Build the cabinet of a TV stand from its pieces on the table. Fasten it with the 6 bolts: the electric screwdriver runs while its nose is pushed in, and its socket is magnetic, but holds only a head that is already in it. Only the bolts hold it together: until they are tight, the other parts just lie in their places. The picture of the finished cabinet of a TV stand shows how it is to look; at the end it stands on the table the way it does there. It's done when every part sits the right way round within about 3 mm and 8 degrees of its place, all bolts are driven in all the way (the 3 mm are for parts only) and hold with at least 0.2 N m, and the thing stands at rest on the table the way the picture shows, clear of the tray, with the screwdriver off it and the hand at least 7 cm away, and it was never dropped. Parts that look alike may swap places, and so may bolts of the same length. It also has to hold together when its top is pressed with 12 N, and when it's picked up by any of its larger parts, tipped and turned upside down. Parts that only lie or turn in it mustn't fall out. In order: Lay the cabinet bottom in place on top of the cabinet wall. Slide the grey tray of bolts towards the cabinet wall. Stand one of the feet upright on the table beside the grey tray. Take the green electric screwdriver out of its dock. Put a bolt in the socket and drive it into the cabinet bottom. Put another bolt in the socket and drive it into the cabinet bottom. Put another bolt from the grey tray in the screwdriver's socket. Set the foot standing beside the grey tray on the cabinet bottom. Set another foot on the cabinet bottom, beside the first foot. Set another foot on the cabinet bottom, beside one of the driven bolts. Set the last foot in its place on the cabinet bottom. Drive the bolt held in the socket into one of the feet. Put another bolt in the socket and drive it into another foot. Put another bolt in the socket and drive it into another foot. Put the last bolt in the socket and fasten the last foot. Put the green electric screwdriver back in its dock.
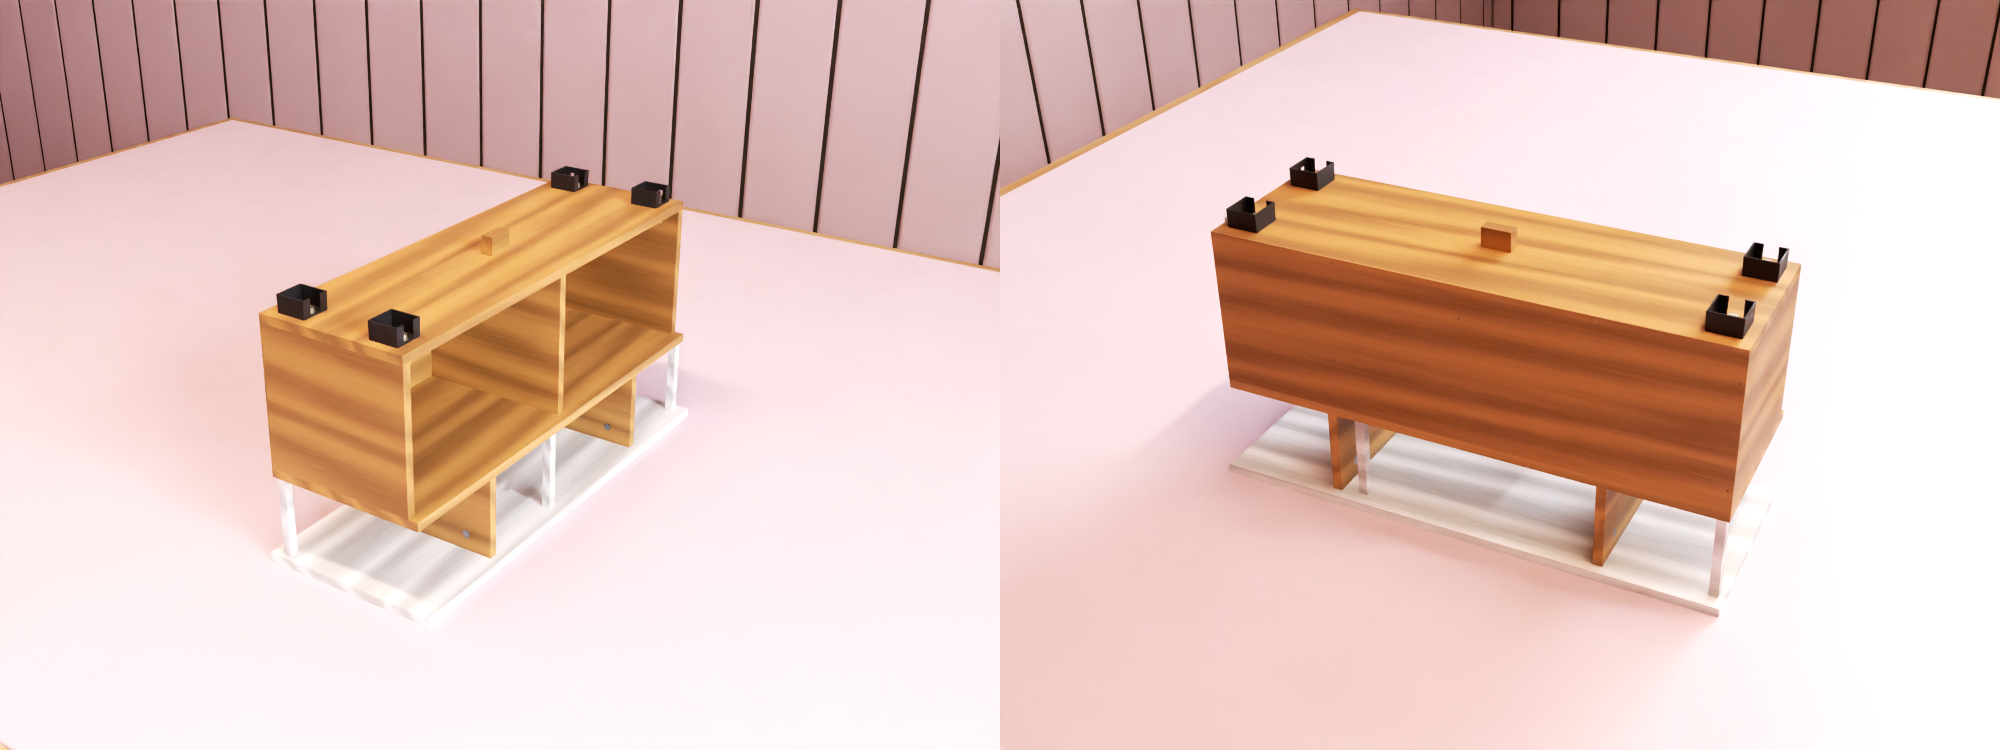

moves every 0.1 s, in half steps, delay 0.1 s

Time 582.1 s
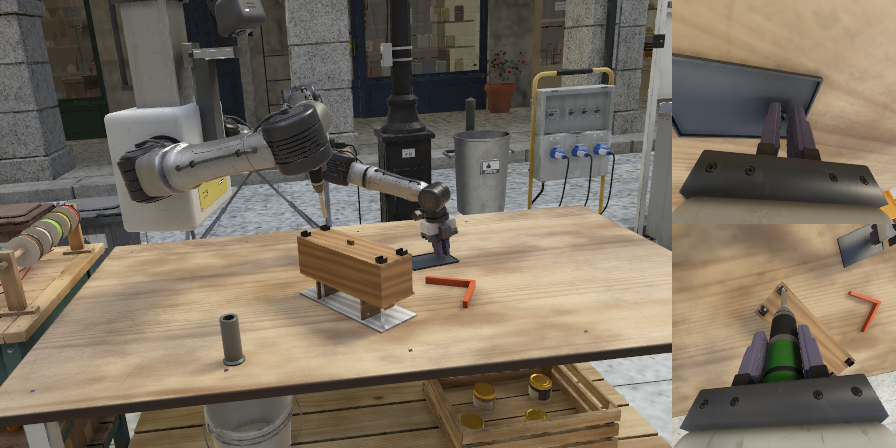C518 R481570587509592538599487508033e480536488 L569652641513599504594487532012e493589679

L501494496500544503500
L501494496500546503500
L501494496500548503500
L501494496500552503500
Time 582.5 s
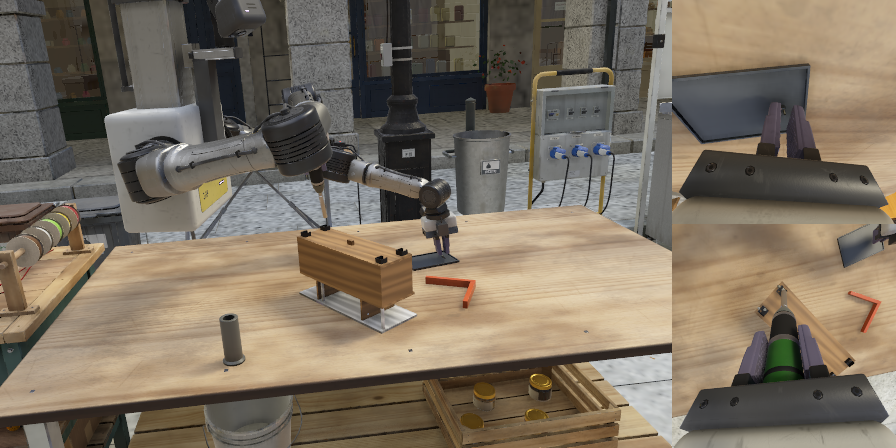C518 R481569587509592538599487508033e480536488 L569651641512599500599488504012e493588680

L501496496500554503500
L501496496501554501500
L501498496501556501500e504490496
L500496497501556501500
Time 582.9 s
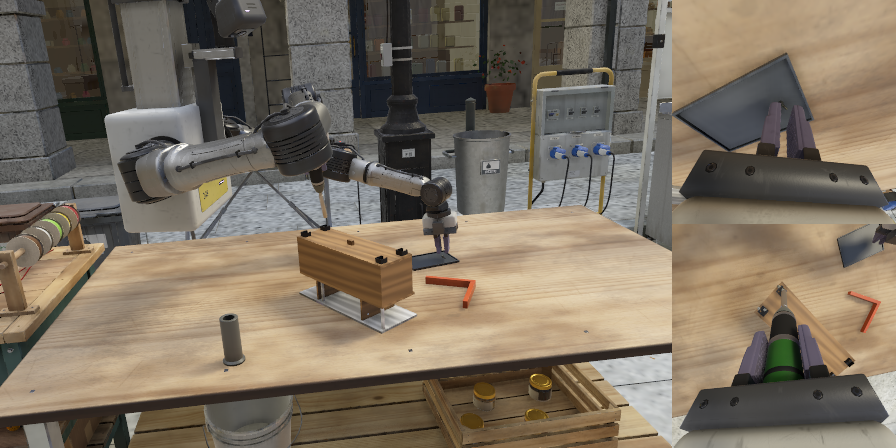C518 R481569587509592538599487508033e480536488 L569650640510599497594490466012e494587679

L503496497501556501500
R500498500 L503496497501556501500
L501498496503556503500
L501498496503558503500
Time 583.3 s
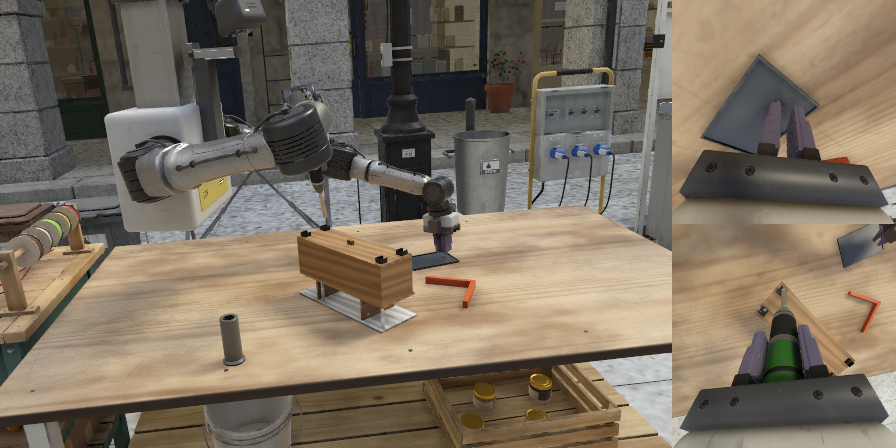C518 R481570587509592538599487508033e480536488 L570649639507600494573491432012e495586678

L501498496501558501500
L503496497501558501500
L501496499503558500500
L501498499503558500500e507490490
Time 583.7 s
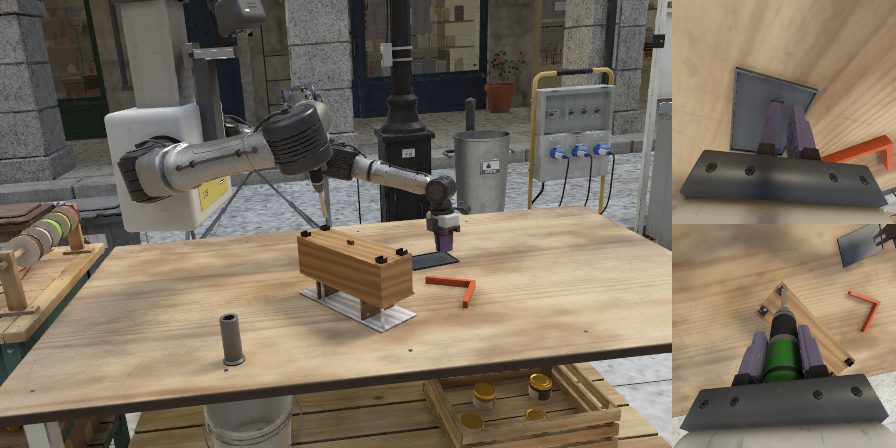C518 R481569587509592538599487508033e480536488 L570648638503600494539493408012e496585676

L503498497503558500500
L503496497503558500500
L503498497503560500500
L503500497503560500500
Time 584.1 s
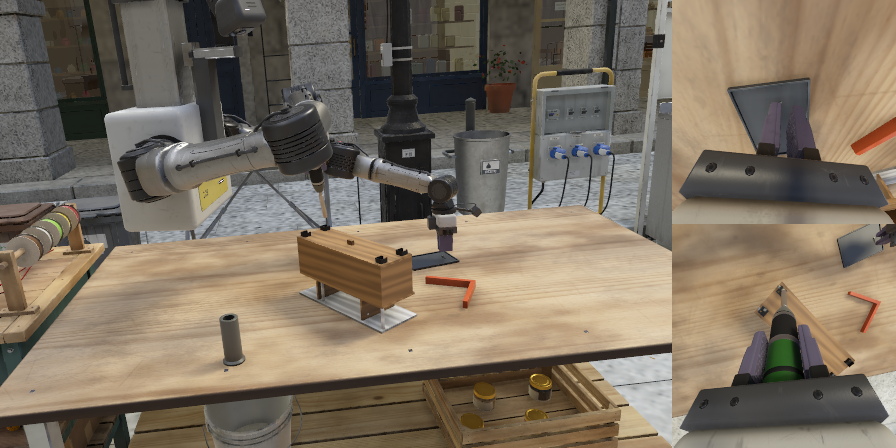C518 R481569587509592538599487508033e480536488 L570648637501600495497495400012e497583674

L503498497504560498500
L503498497503560497500
L503498497501560499500
L503500497501560499500
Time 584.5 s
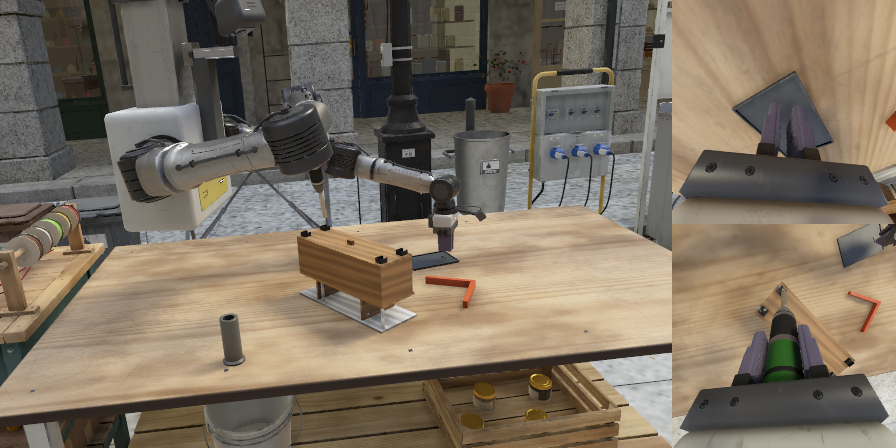C518 R481569587509592538599487508033e480536488 L570648636500600497455497411012e498583672

L503500497503560497500e504490496
L503500497503558497500
L504500498501552499500
L501508499500538500500
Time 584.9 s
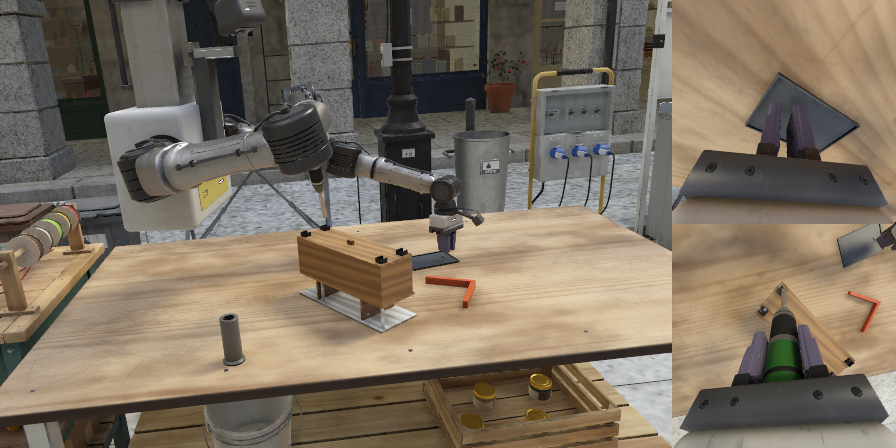C518 R481569587509592538599487508033e481536488 L571648636501600499422500438012e498582671

L500520500500520500500
L500524500
L500514500
hold
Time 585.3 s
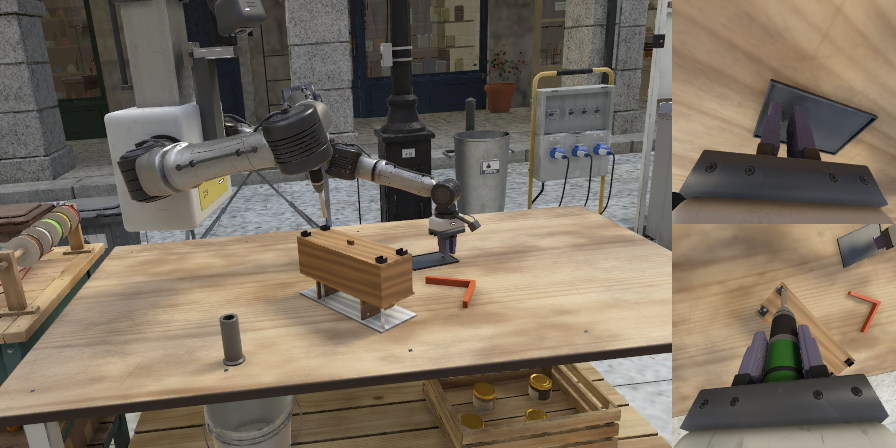C518 R481569587509592538599487508033e481536488 L571651636500600499412500453012e498583669

hold
hold
hold
hold
hold
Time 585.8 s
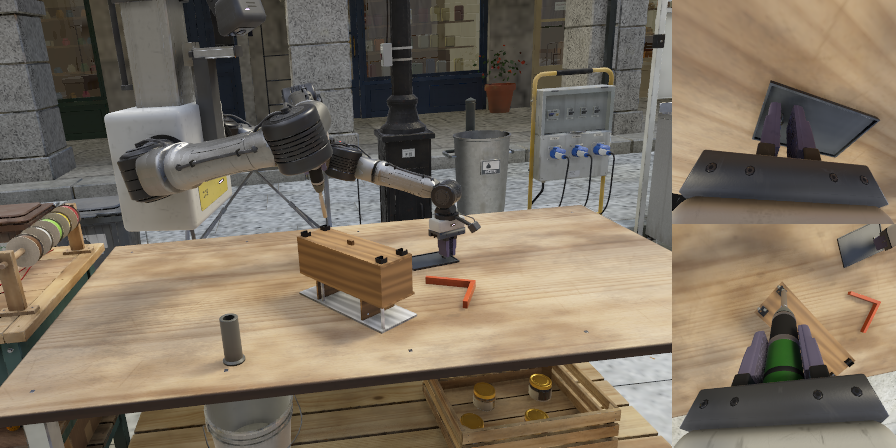C518 R481569587509592538599487508033e481536488 L571651636500600499412500452012e498584669

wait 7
L501504499
L501510499500502500500
L500516497
L500516500
L500516500
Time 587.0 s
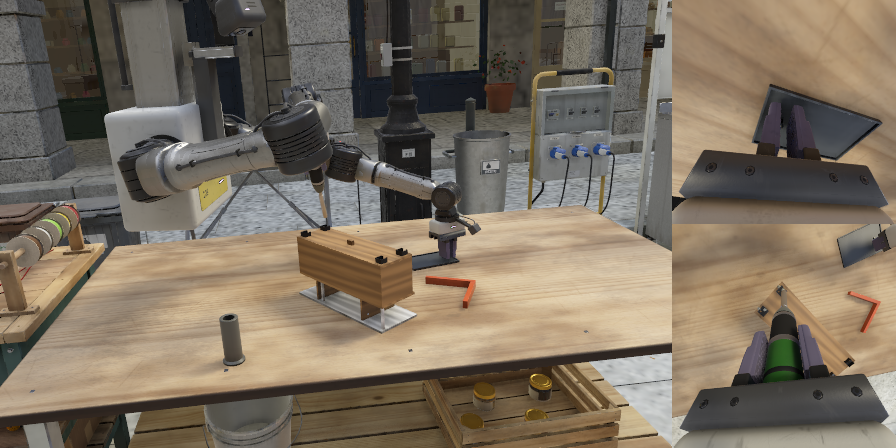C518 R481569587509592538599487508033e481536488 L571653635500600499412500453012e498585667

L501512501
L500508500
L500504500500500497489
hold
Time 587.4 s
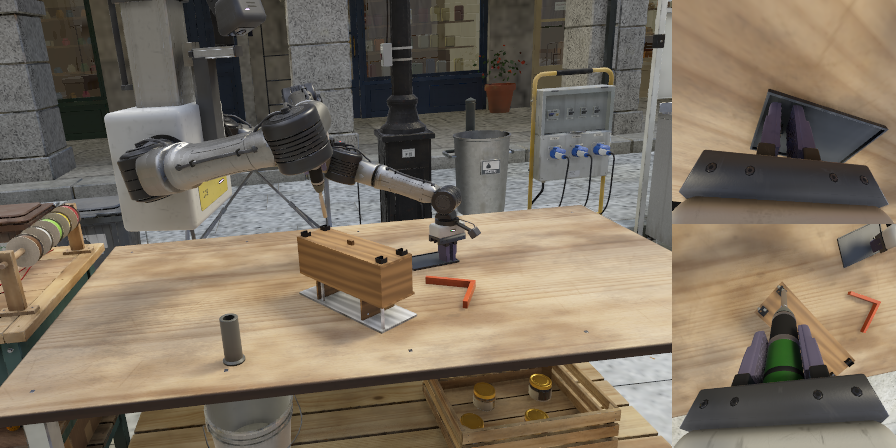C518 R481569587509592538599487508033e481536488 L571655635500600499412500453012e498586666

L500504500500500500500
hold
hold
hold
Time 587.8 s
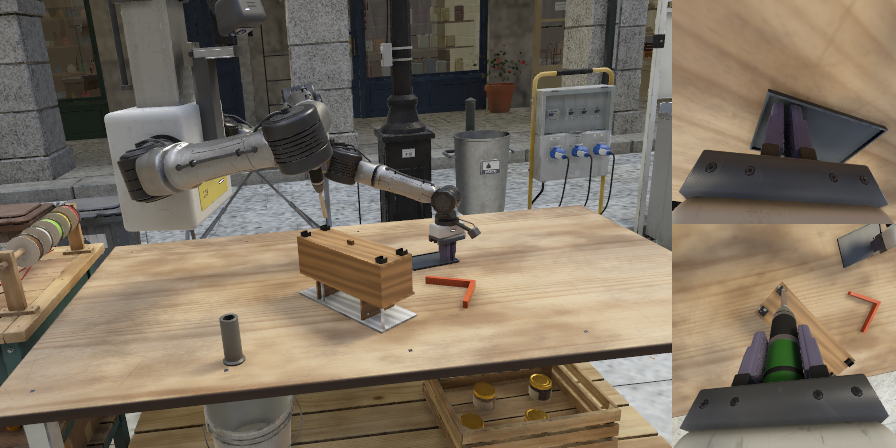C518 R481569587509592538599487508033e481536488 L571655635500600499412500453003e498586666

hold
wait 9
L500502500
L500488500
L499474499
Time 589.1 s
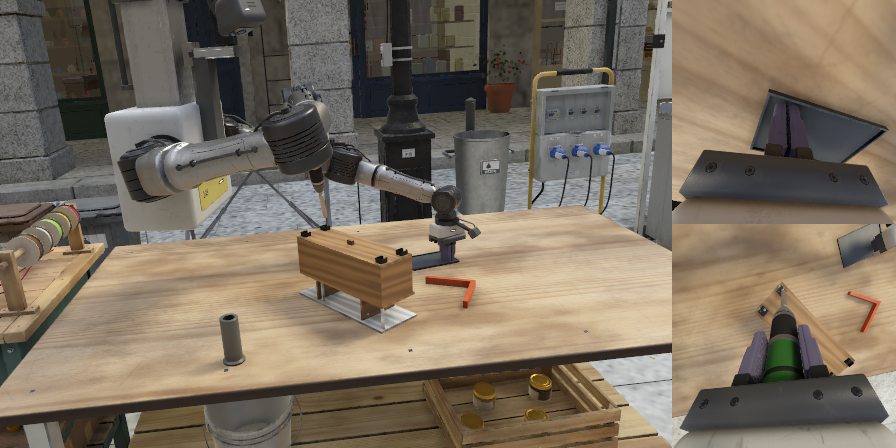C518 R481569587509592538599487508033e481536488 L571655635501600499412500453002e498586666

L499460501500498500500
L492460506503492503500
L468472513509478505500
L444484521516462512500e491484550
